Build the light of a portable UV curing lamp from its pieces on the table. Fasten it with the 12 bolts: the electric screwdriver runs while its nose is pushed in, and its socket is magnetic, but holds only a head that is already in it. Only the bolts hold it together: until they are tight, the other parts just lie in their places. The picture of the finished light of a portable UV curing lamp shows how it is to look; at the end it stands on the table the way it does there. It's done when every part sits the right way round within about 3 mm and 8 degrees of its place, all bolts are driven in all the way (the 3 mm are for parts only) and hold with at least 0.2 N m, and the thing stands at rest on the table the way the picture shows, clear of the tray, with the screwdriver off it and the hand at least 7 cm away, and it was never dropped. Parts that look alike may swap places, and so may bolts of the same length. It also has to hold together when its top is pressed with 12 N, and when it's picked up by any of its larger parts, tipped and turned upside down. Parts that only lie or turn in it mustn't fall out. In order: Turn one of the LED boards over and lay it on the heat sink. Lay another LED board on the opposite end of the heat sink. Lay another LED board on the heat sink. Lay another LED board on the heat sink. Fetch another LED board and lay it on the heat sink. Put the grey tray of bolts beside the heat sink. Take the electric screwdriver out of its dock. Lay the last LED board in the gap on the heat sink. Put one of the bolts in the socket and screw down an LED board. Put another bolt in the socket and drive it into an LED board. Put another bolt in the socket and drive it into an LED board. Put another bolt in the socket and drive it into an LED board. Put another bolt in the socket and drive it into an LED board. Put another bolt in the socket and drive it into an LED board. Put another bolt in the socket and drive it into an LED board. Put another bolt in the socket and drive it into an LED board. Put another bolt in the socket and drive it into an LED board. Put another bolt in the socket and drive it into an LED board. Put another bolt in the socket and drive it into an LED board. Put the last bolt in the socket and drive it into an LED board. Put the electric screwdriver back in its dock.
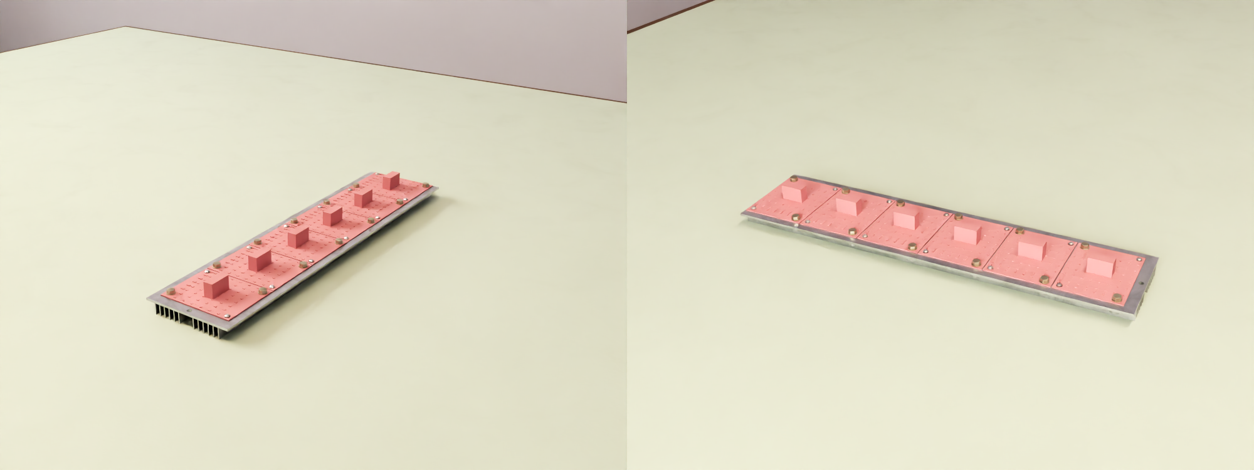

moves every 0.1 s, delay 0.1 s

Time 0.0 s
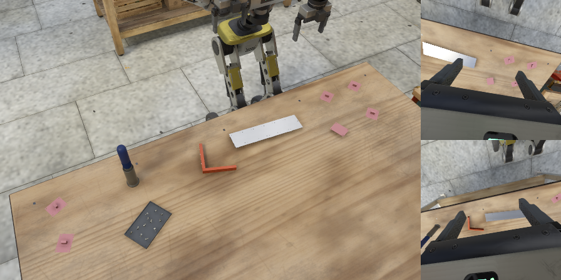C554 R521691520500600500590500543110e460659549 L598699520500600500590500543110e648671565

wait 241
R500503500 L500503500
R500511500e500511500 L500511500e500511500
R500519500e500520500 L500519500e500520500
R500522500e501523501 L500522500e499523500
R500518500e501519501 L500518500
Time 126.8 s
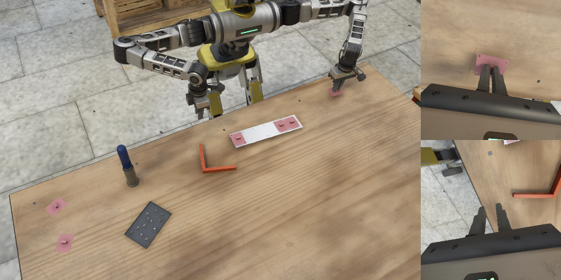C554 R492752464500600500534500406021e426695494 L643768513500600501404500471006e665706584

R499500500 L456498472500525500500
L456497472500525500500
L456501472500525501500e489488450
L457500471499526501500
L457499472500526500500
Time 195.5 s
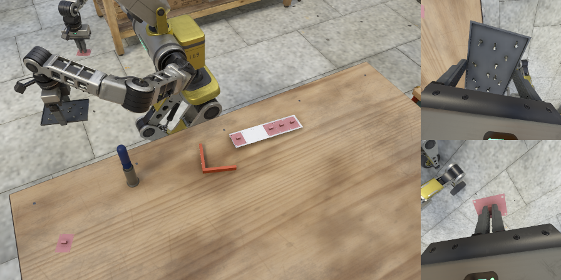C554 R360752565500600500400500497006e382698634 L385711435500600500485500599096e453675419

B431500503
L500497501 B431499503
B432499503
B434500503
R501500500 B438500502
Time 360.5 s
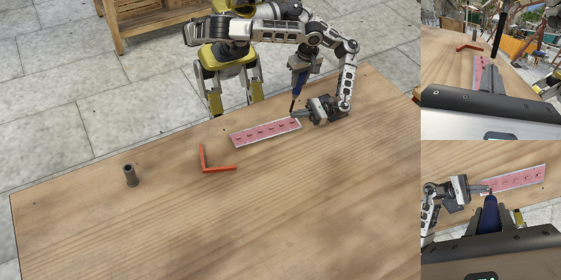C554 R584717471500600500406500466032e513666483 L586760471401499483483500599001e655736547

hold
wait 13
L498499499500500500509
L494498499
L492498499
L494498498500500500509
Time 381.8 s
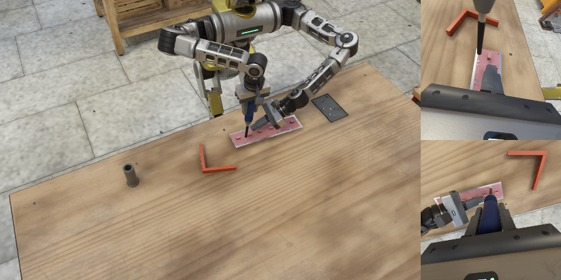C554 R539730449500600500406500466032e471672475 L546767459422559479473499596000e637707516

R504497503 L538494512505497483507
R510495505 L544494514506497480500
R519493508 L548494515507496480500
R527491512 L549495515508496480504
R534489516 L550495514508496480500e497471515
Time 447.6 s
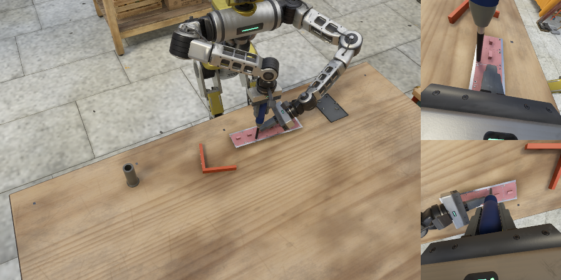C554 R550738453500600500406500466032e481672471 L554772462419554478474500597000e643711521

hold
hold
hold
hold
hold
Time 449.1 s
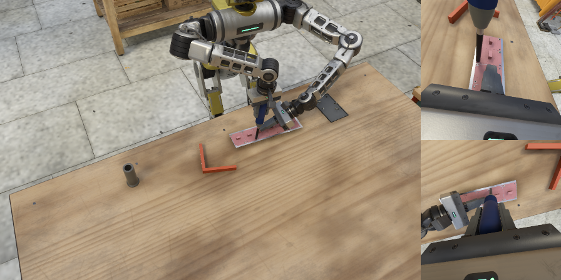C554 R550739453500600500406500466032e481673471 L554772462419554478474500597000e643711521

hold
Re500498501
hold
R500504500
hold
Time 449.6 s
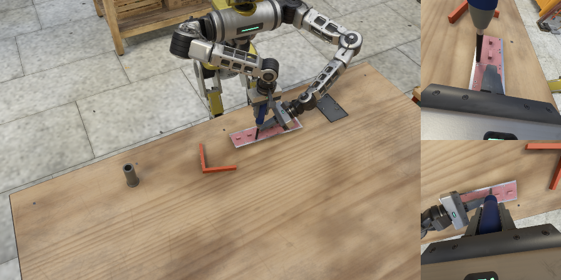C554 R550739453500600500406500466032e482672472 L554772462419554478474500597000e643711521

hold
hold
hold
R500504499
hold
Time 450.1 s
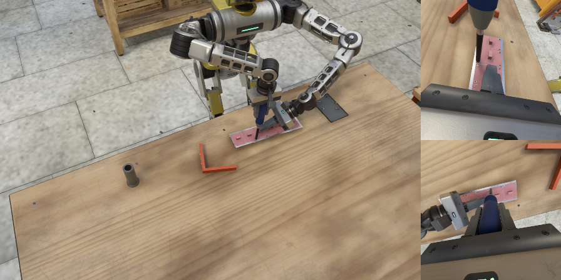C554 R550739453500600500406500466032e482672472 L554772462419554478474500597000e643711521

hold
R500504500
hold
hold
hold
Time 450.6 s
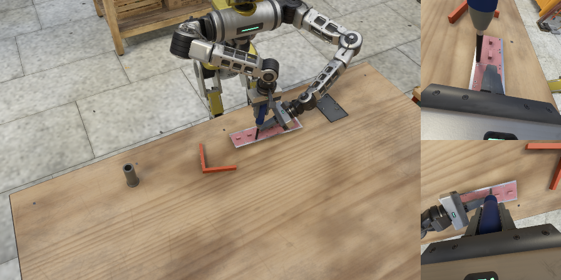C554 R550739453500600500406500466032e482672472 L554772462419554478474500597000e643711521

hold
hold
R499504499
R499505499
hold
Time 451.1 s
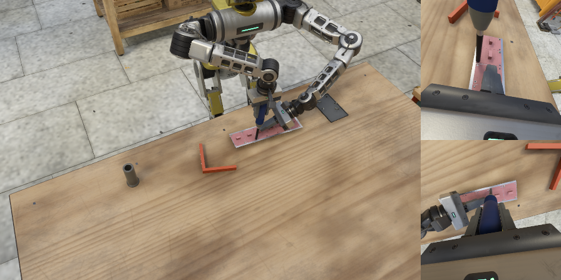C554 R550739453500600500406500466032e482672471 L554772462419554478474500597000e643711521

hold
hold
hold
hold
R500504500
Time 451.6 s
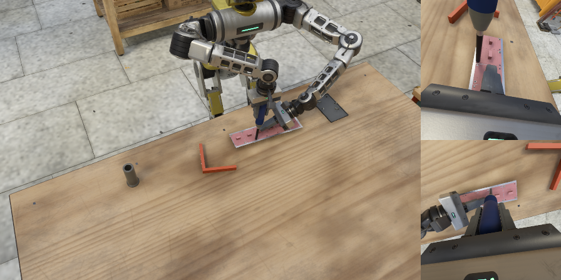C554 R550740453500600500406500466032e482673471 L554772462419554478474500597000e643711521

R500505500
hold
hold
hold
hold
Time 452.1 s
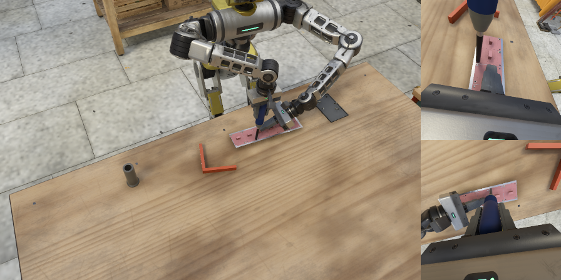C554 R550740453500600500406500466032e482673471 L554772462419554478474500597000e643711521

hold
hold
hold
hold
hold
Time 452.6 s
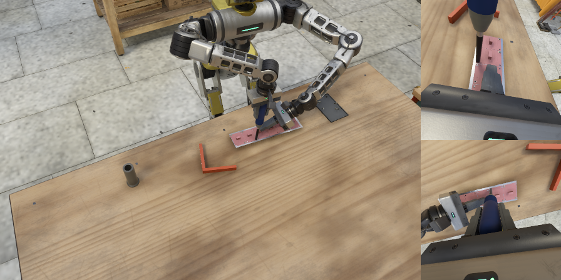C554 R550740453500600500406500465032e482673471 L554772462419554478474500597000e643711521

hold
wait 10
R500503500
R500501500
R500498500
R500494500
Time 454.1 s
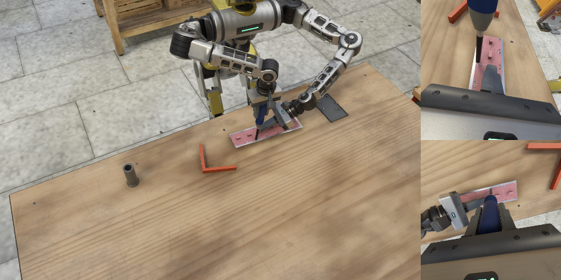C554 R550739453500600500406500466032e482672471 L554772462419554478474500597000e643711521

R500489500
R500483500 L500503501
R500483500 L500501501
R500484500 L500498501
R500487500 L500494500
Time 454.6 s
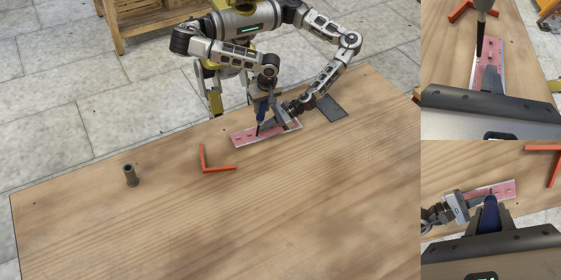C554 R550733453500600500406500466032e481671473 L554772462419554478474500597000e643710521

R500490500 L500489500
R500494500 L500488500
R500497500 L500491500
L500495500
hold
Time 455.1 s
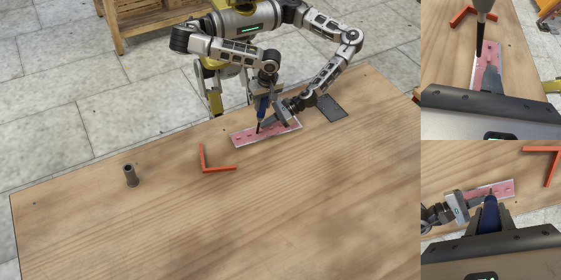C554 R550730453500600500406500466032e481669473 L554767462419554479474499597000e644707521

L500499500
hold
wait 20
L501500501500499499500
L506499503501497497500
L512498506502494493514
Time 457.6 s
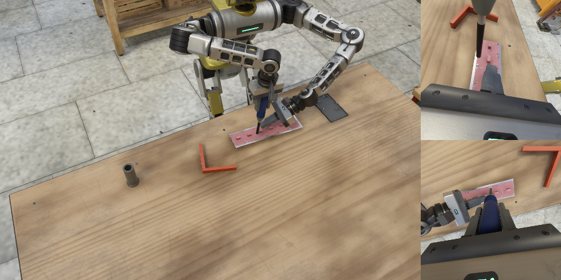C554 R550730453500600500406500466032e481669473 L555767462420555478473499596000e644706521

L521497510504489488506
L527496514506485485500
R503497502 L530495515508484484505
R506496504 L530496513509484485500
R508496504 L529496512509484486504e471449508
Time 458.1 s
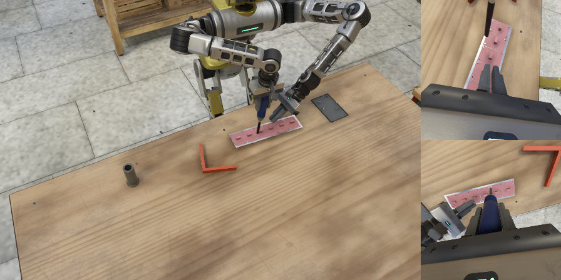C554 R551729454500600500406500466032e482669473 L568765468442575468451499587006e640680524

R509496505 L525496512509487488500e483468509
R510495506 L520497510508489490500e493483509
R511494506 L519498508507489491500e497489507
R511494507 L518498508507489491500e497490506
R515493509 L520498509509487491500e496490506
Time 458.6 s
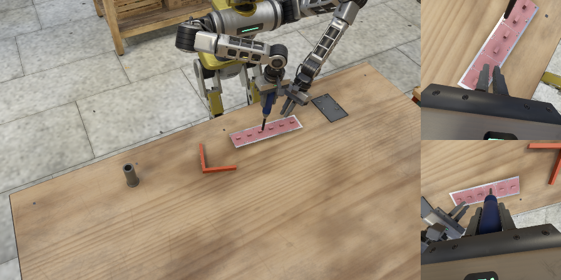C554 R556727457500600500406500466032e486668474 L580763474465588469432500574009e632664529

R525490513 L528499513512480491500e497491508
R534486517 L534500517513472491505e501493509
R538485519 L533501517512465493500e505497508
R537485519 L529503516510461496497e508501506
R532486517 L527506514508459498500e511506505
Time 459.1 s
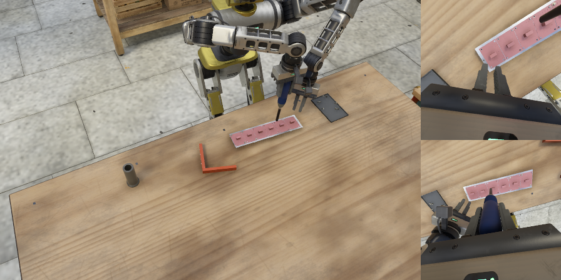C554 R572721465500600500406500466032e499665477 L596763481492597479406499533014e633660534

R527488514 L527507513506457499500e513509505
R519492510 L526507512505457500500e514510505
R511495505 L525507512505457501500e516512507
R505497502 L525507512505457502500e523519510
L526507513504457503500e530527515
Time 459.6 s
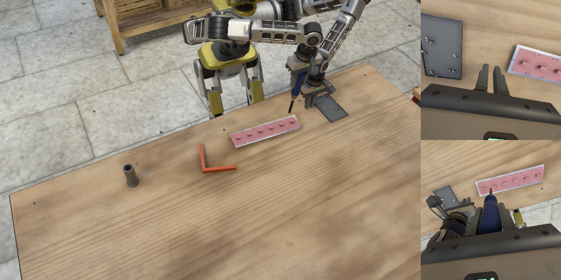C554 R583717470500600500406500466032e512664481 L610767488505599489410500456011e640665537

L526508513504457503500e533533520
L525508513504458504500e531537523
L524509512503460504500e527536525
L522509511501464503500e522532523
L517510508501473503500e515526518
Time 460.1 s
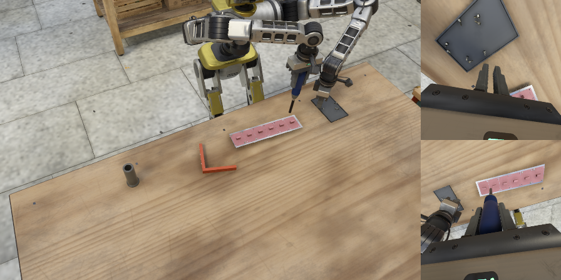C554 R584717470500600500406500466032e512665482 L624771495502600499467500406011e657682548

L511510505501482502500e509519513
L506508503500490501500
L502504502500496500500e503508503
L500501501500499500500
L500501500
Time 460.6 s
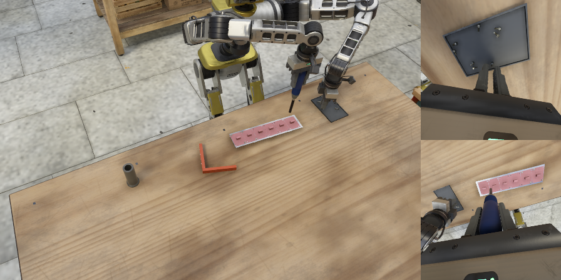C554 R584717470500600500406500466032e512665482 L628775497500600500490500400011e662692554

hold
hold
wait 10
L502500500500499500500
L507502499500495500500e502507504
L510503499500492500500
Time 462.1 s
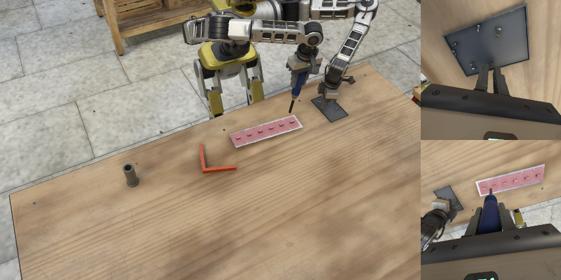C554 R583717470500600500406500466032e512664481 L628775497500600500491500400011e662692554

L508504500
L504504500500498500500e502506502
L502506500
L501506500e501507500
L500505500
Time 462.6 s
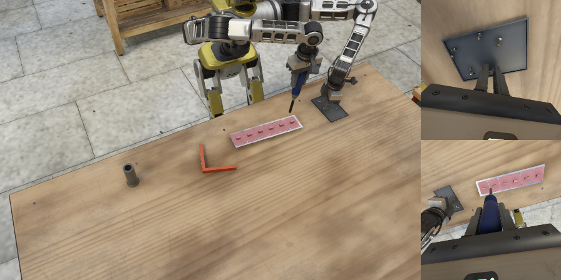C554 R584717470500600500406500466032e512665482 L632777496500600500499500400011e663696556

L499504500e501507500
hold
L500501500
hold
L500500500500500500489
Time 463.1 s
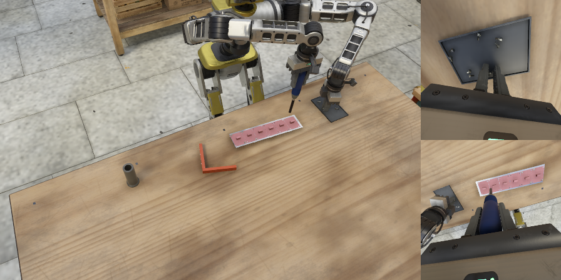C554 R584717470500600500406500466032e512665482 L632779496500600500499500400011e663698556

hold
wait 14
L501499501
L503498502
L506498503
L509499504
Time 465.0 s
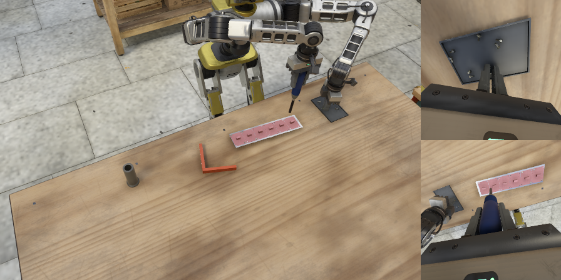C554 R583717470500600500406500466032e512665482 L632779496500600500498500400006e663698556

L509500504
L506501504500500500514
L503501502500500500505
L501501501
L496500500
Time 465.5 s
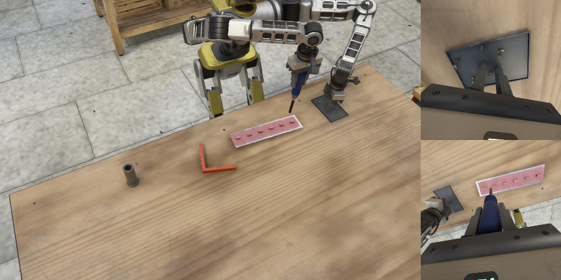C554 R583717470500600500406500466032e512665482 L636779498500600500498500400012e664699560

L490499501
L487499500
L488501500
L492501500
hold
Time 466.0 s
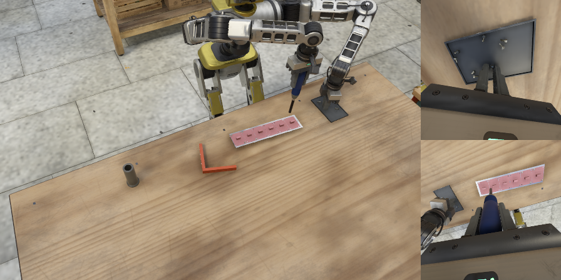C554 R583717470500600500406500466032e512665482 L631779498500600500498500400011e664699558

hold
hold
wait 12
L500501500500502500500
L500502500500505500489
L500502500500505500500
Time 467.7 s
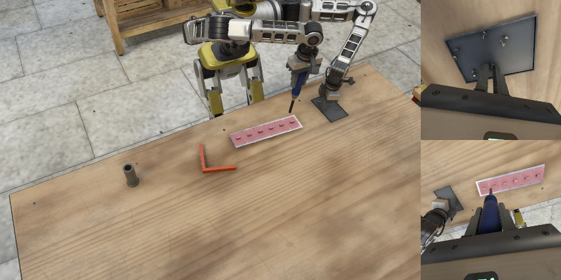C554 R583717470500600500406500466032e512665482 L630779498500600500496500400010e664699557

hold
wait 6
L500500500
L500497500
L499492500500502500500
L497487499500505499500
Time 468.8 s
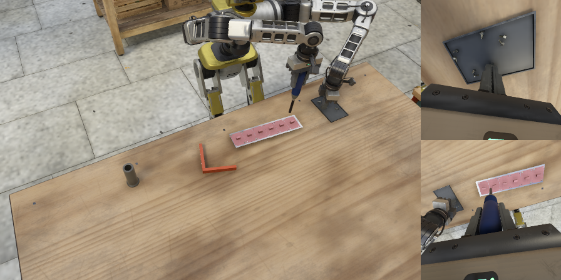C554 R583717470500600500406500466032e512665482 L630779498500600500493500400002e664699557

L495484498500510498500
L493484496499519497500
L490486495499528495500e496490491
L488490492497536494500
L487493491496541493500
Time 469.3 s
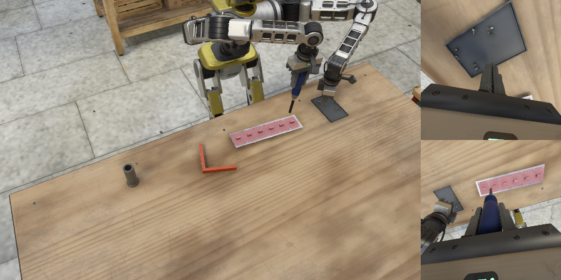C554 R583717470500600500406500466032e512665482 L627771497504600498465500406002e663695555

L486494491495544494500e498494493
L485494490494544495500
L485494490493544496500
L485494490492544497500
L485493491492544499500
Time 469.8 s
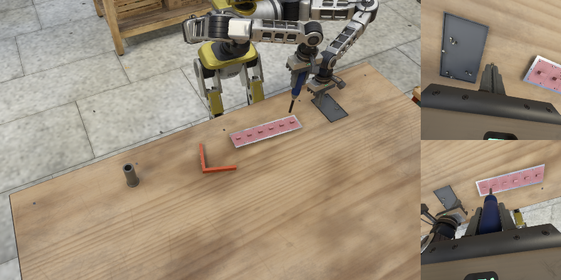C554 R583717470500600500406500466032e512664481 L620768492507598483408500460001e662693553

L484494491492545500500e502501511
L485495491492545501500
L485494491491543502500
L484494490489541505500
L483496489486538509500
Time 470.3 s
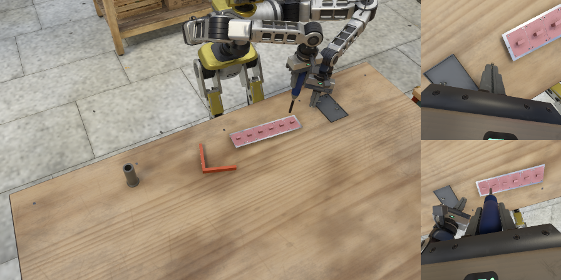C554 R583717470500600500406500466032e512665482 L611764487486594469409499541001e663695558

L482496488483534515500
L481496487481528520500
L481497487482522523500
L482498487483518525500
L482498486484516528500
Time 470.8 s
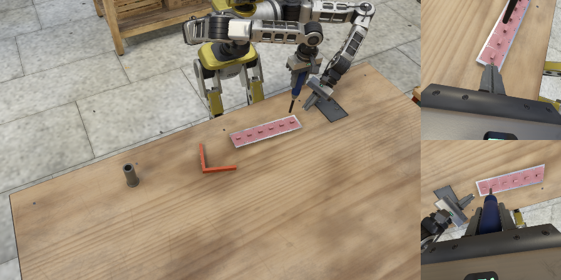C554 R583717470500600500406500466032e512665482 L601762480441572463446498584001e665706563

L481498485484516530500
L480497486485516531500
L479496488488515531500
L480496489492513526500
L483497491495509518500
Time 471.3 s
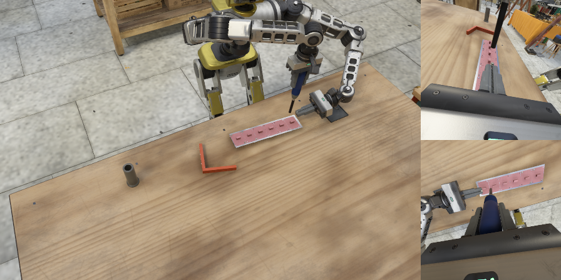C554 R583717470500600500406500466032e512665482 L591761473405519474474499596001e660728554

L487497494497506511500
L492498497
L496500499
hold
hold
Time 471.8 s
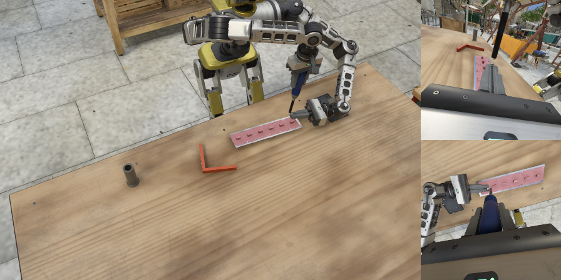C554 R583717470500600500406500466032e512665482 L585760470401500483483500599001e654736546

hold
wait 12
L499499500500500500509
L496499500
L493498499
L493497499500500500509
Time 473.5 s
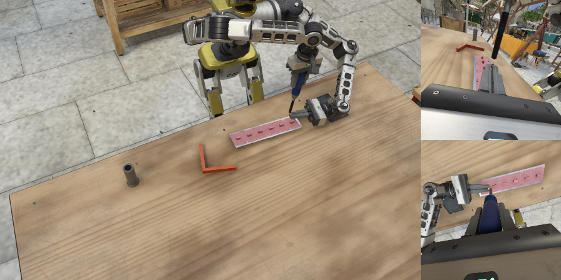C554 R583717470500600500406500466032e512665482 L584760470401500483483500599002e654736546

L495496500
L498495500
L499495500
L500496500
L500496500
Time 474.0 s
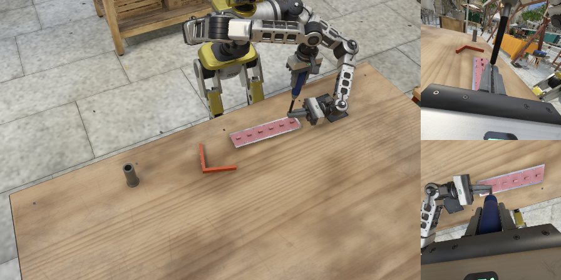C554 R583717470500600500406500466032e512665482 L582758470401500483483500599002e654736546

L500495500500500501509
L500495500
L501495500
L502495500
L501495500
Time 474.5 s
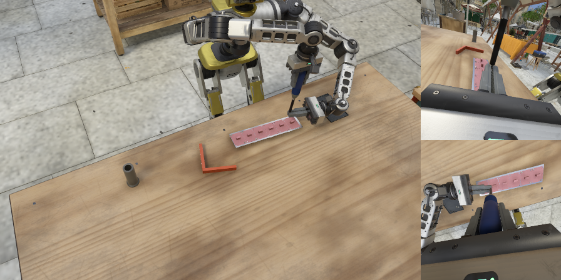C554 R583716470500600500406500466032e512665482 L582757470401500483483499599003e654735546

L501495500
L500495500
hold
hold
L499499500
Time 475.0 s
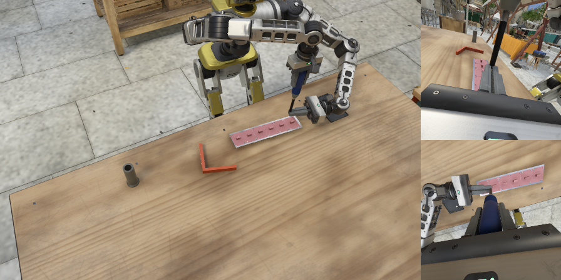C554 R583716470500600500406500466032e512664482 L583755470401501483483500599003e655735546

L499500500
L500501500
R500503500 L500501500
L500501500
hold
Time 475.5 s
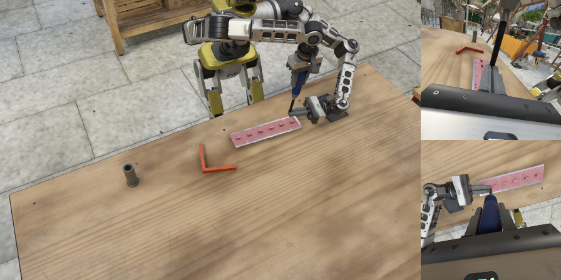C554 R583716470500600500406500466032e512665482 L583756470401500483483499599003e655735546

hold
hold
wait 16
L500499500499500500514
L500499500499500500509
L500500500
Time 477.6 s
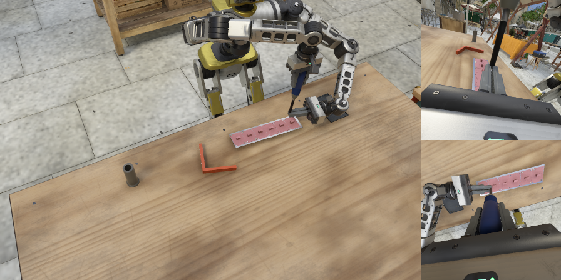C554 R583716470500600500406500466032e512665482 L583756470401500483483500599015e654735546

L501503501
L503503502
L504505501501500499500
L502506500501500497500
R497500500 L500505500
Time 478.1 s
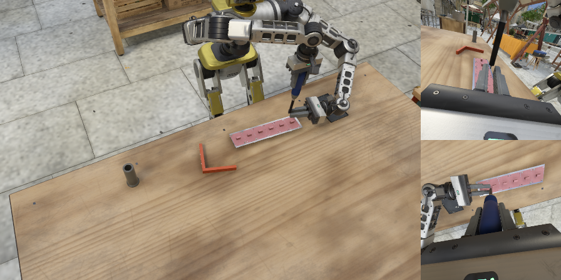C554 R583717470500600500406500466032e512665482 L584757470401501483483500599012e655735546

R493502499 L500502500
R485505498
R478508497 L500500500500500499500
R471511496e471496492 L491503497501499494500
R466513495 L479508494503498488500
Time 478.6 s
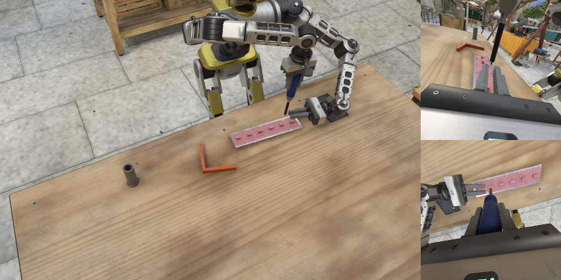C554 R578719469500600500406500466032e506664479 L584758470401503483483500599012e655735546

R463514496 L468511491504497483500
R463515496 L462512490504496480500
R465514497 L459512489504496479500e493472470
R466513497 L459512489505497480496
R472513498 L466512490505497482500
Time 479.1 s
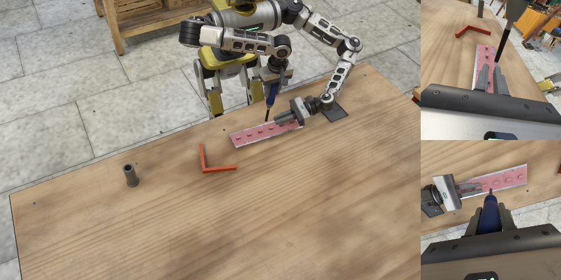C554 R559728467500600500406500466032e487665476 L567764465408534479478500598012e653726537

R480513499 L474514492504497486495
R489512500 L485514495502498491500
R495511500 L493514498
R498507501 L498510500
R499504501 L500505500
